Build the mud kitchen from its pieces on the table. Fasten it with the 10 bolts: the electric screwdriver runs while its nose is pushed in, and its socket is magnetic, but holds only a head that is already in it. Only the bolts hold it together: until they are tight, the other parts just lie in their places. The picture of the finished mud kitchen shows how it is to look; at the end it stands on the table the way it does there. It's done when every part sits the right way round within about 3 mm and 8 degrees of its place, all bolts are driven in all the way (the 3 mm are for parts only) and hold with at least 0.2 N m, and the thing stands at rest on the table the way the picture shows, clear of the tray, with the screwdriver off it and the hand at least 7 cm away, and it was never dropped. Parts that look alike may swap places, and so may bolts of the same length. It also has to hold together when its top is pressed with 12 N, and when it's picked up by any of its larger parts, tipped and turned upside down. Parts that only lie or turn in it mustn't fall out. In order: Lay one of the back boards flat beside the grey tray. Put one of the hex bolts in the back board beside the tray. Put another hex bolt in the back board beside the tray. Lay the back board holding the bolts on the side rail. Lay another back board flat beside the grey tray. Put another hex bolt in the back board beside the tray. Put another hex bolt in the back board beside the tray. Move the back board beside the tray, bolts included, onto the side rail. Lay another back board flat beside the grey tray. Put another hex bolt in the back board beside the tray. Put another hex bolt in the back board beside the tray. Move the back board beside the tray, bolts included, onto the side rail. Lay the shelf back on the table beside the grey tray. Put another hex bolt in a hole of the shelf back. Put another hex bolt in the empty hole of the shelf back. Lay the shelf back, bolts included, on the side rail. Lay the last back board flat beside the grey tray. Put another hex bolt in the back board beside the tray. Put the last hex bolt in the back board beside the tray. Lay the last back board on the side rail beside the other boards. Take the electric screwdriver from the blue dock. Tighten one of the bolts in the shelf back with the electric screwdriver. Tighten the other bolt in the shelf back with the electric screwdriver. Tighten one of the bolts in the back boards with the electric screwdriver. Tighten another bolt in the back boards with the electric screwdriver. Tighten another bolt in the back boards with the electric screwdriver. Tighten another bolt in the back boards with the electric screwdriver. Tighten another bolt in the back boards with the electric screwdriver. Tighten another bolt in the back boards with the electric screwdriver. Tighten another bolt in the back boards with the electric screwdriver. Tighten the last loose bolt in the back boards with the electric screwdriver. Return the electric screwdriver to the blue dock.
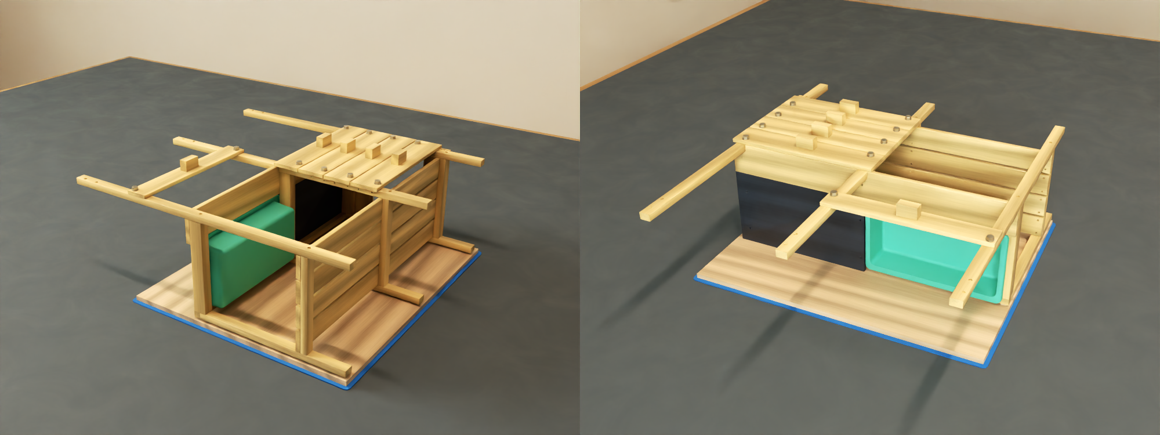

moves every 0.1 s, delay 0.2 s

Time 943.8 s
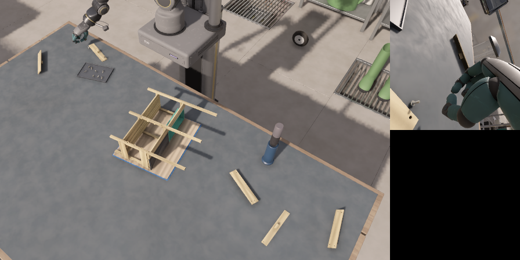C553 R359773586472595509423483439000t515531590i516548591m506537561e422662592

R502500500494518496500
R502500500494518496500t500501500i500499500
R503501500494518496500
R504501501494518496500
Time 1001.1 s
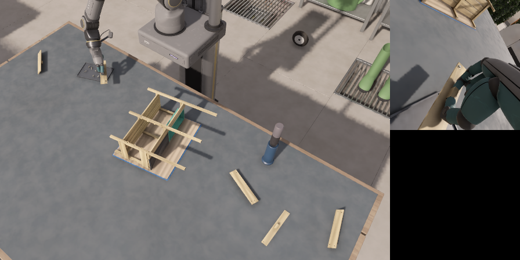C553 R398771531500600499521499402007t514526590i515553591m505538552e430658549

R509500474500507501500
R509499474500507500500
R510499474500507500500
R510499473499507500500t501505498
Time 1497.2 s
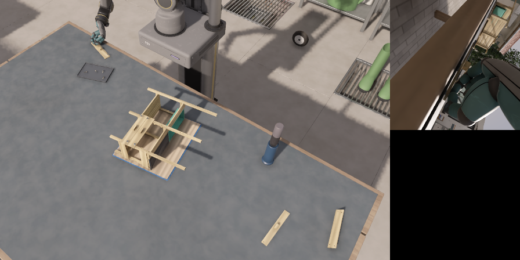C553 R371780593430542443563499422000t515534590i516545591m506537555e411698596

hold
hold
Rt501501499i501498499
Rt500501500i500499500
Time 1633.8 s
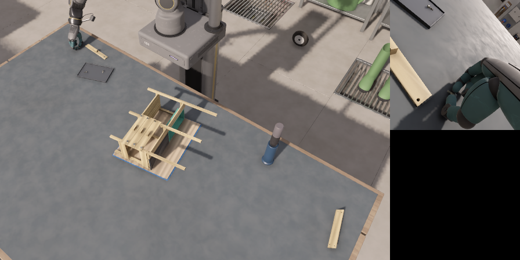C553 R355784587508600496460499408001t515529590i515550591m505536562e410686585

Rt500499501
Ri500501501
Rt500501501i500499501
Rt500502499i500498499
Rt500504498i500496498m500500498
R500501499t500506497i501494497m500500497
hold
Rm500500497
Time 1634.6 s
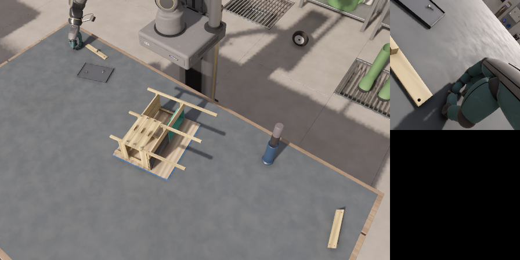C553 R355784587508600496460499408000t515531589i515548591m505536562e410686585

Rt500503499m500500497
Ri500497499
Rt501503499m500500497
hold
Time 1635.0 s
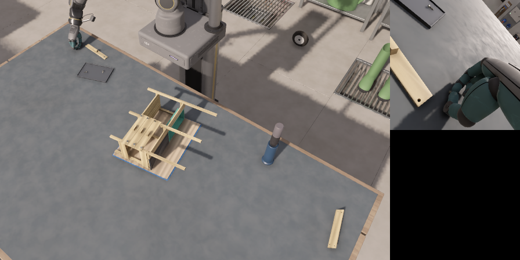C553 R355784587508600496460499408000t515534588i516545590m505536557e410686585

Rt501504499m500500498
Rm500501498
Ri501496499
hold
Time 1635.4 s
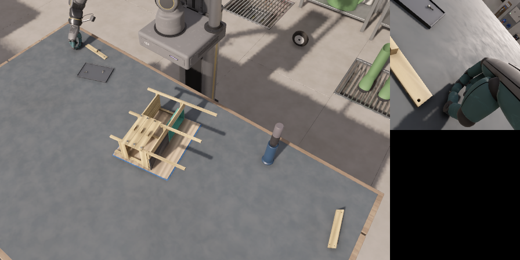C553 R355784587508600496460499408000t515534589i516545590m505536555e410686585

Rm500501499
R500500500
R500499500t500503499i500497499
R500497500i500498499
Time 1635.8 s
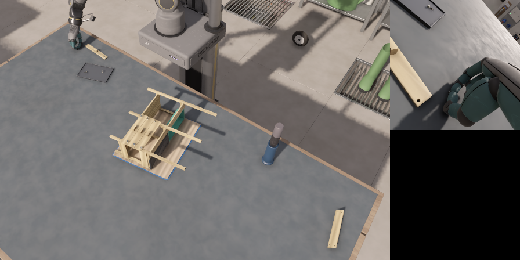C553 R355784587508600496460499408000t515534589i516545591m505538553e410686585

R500495500t500502499
R501493500500498501500m500499501
R502492500499495504500
R503492500499492507500
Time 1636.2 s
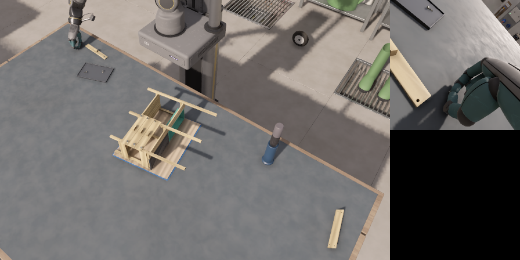C553 R355783587508600496460499408000t515534590i516545591m505538553e410685585

R505493501499488511500m500500501
R507493502499486513500
R507493502498484514500t500501499m500500501e505491512
R507494502498484514500m500500501
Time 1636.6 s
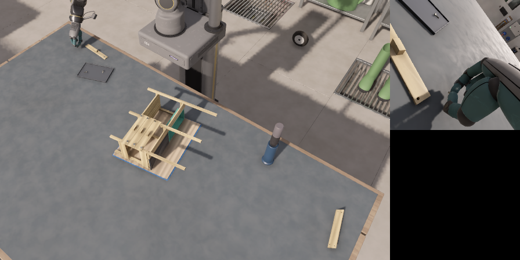C553 R356780588500600495469496405000t515534590i516545591m505537554e411683586

R507494503498484514500t500502499
R507494503499485513500
R507493502499485513500
R506493502499484514500
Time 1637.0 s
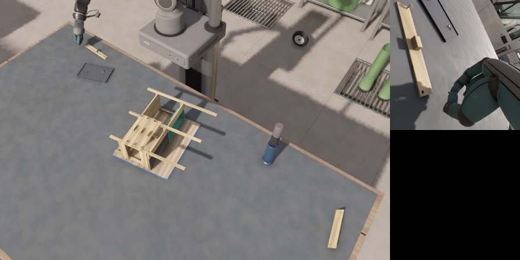C553 R357778589483598491490489401000t515534589i516545591m505537555e413679590

R507493501498484514500
R507494502498484514500
R507494501498484514500
R507494502499484514500
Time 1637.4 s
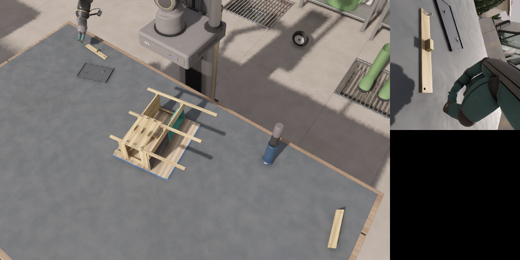C553 R360775589467593483515487402000t515534589i516545591m505537555e414678593

R507494502499485514500
R507494502498485514500
R506495503498485514500
R506495502498484513500
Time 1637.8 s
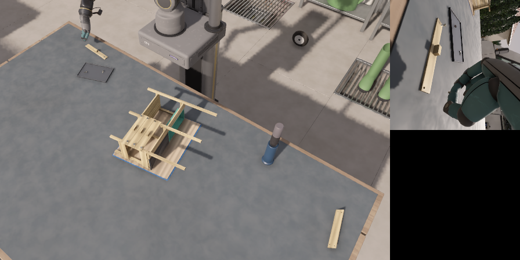C553 R362772590455585473536490407000t515534589i516545591m505537555e416677595

R505494503499484513500
R505494502499486513500
R504495501499489510500
R504496501499492507500t500502500m500500501
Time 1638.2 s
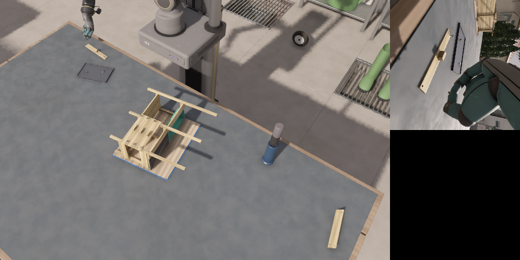C553 R364770590448576461555495417000t515534589i516545591m505537555e416677598

hold
hold
hold
hold
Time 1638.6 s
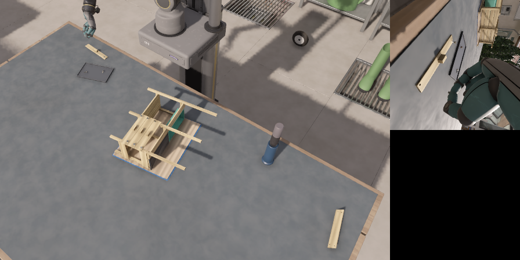C553 R365769591445571455562499422000t515534590i516545591m505537556e417677600

hold
hold
hold
hold
hold
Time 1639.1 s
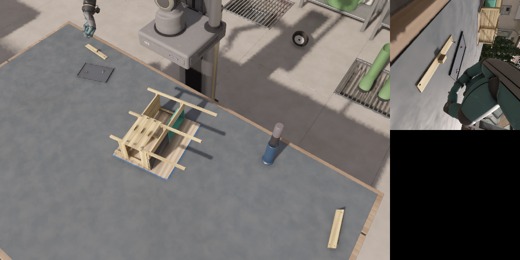C553 R365769591445571455562499422000t515534590i516545591m505537556e417677600

hold
R500501499
R500503499
R500507500
R500513501
R501518502
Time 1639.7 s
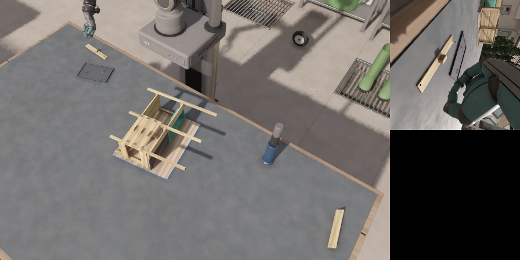C553 R365769591445571455562499422000t515534590i516545591m505537556e417678600

R500520502e498515507
R500519501
R500516501
R500511500
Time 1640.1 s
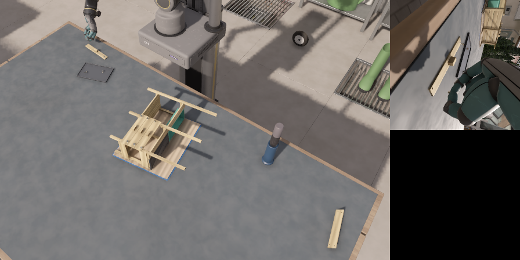C553 R365774591445571455563499422000t515534590i516545591m505537556e416682601

hold
R500502499
hold
R500500499
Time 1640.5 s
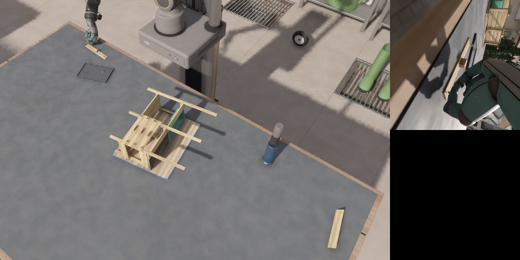C553 R365780592445571455562499422000t515534590i516545591m505537556e415686602

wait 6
R499500498
R498501497
R499502497t501502499
hold
R500501499
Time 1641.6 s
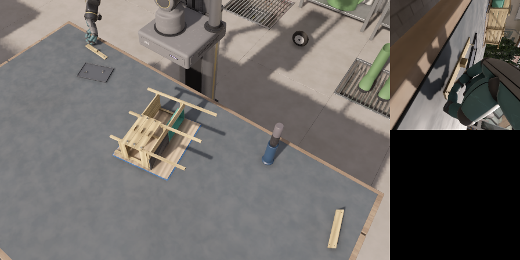C553 R365780592445571455562499422000t515534590i516545591m505537556e415686602

R500501499
R500501498
R500500498
hold
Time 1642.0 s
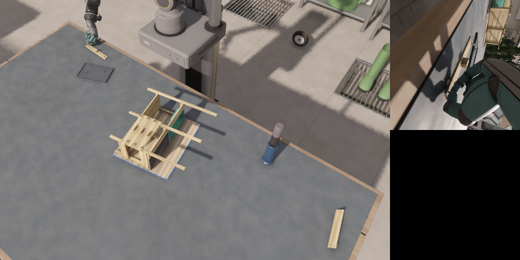C553 R365780591445571455562499422000t515534590i516545591m505537556e415687602

hold
R500500499
hold
R500501500
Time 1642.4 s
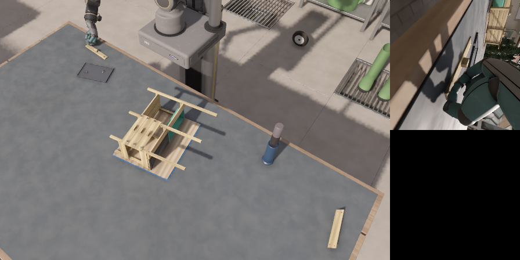C553 R365781591445571455562499422000t516534590i516545591m505537556e415687602

hold
R501500501
R501500500
hold
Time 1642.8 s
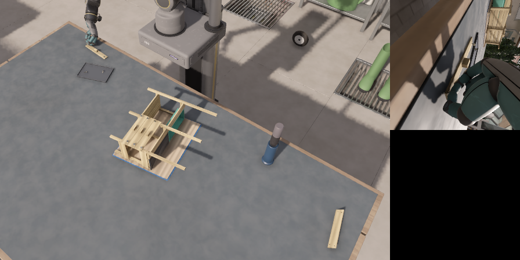C553 R365781591445571455562499422000t516534590i516545591m505537556e415687602

R499500498
R499500497
hold
hold
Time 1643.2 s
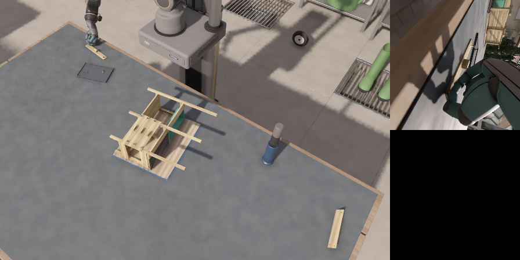C553 R365781591445571455562499422000t516534590i516545591m505537556e415687602

R500500499
hold
Rt500501499
hold
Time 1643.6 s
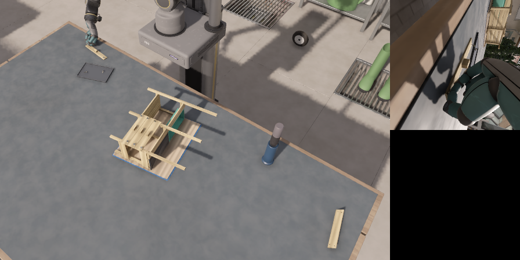C553 R365781590445571455562499422000t516534590i516545591m505537556e415687602

R500500500499500502500
R500500500496500507500
R500500501492500511500
R501500501490500513500
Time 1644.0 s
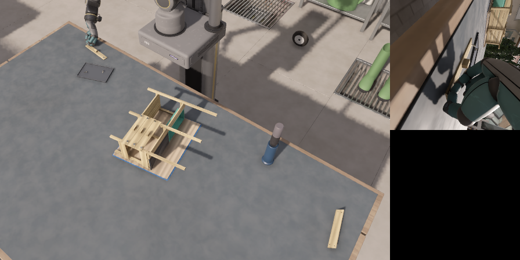C553 R365781590445571455562499422000t515534590i516545591m505537556e415687602

R501501501490500514500t500502500i500497499
R501501501490500514500
R501501500490500514500
R501501500490500513500
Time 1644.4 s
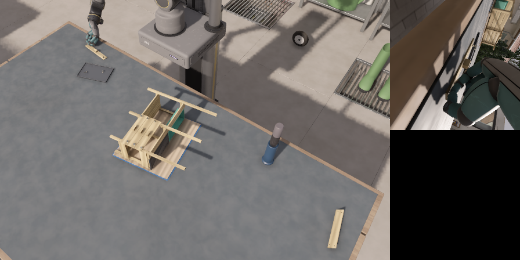C553 R365781591436556448563500422000t515534590i516545591m505537556e416691607

R501501499491500512500
hold
R500500499
hold
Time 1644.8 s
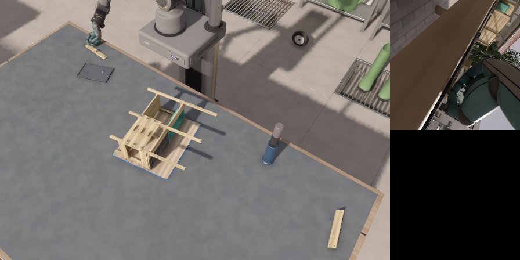C553 R365780591428538442563500422000t515534590i516545592m505537556e419697611

hold
hold
Ri500498499
Rt500501500i500499500
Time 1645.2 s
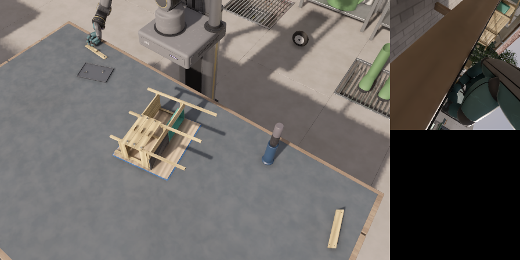C553 R365780591427535441563500422000t515534590i516545592m505537556e419698612

Rt500499500i500501500
Rt500498500i500502500
hold
hold
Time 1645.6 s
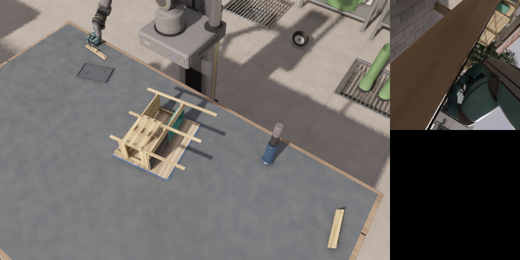C553 R365780591427535441563500422000t515534590i516545592m505537556e419698612

Rt500497500i499503500
Rt500498500
Ri500502500
hold
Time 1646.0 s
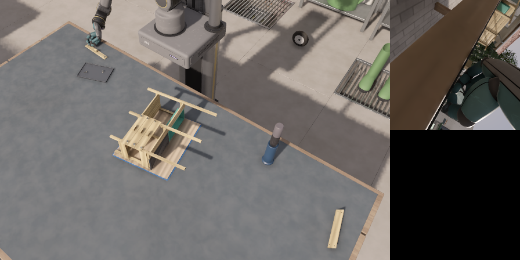C553 R365780591427535441563500422000t515532590i516547592m505537556e419698612

hold
hold
Rt500496500i499504500m500500501
Ri499505500m500499504
